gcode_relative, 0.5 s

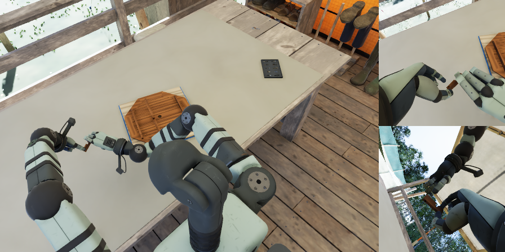R 652 33 154, 88 31 -35, 19 44 88, 4, tips 15 27 90, 15 48 91, 5 38 52, -8 36 47. L 640 74 159, -25 -48 -84, -91 -18 38, 12, tips 12 -22 105, 13 -56 105, 5 -36 62, -8 -34 56. Base. Camera -71 130 994, 48 -39 -79, -67 -74 -4

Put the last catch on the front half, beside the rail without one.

T1 G91 G1 X0.0 Y0.0 Z0.0 A0.0 B0.0 C0.0 S0.0
T2 G91 G1 X-2.9 Y-6.7 Z-12.6 A0.7 B-0.6 C-0.6 S12.1
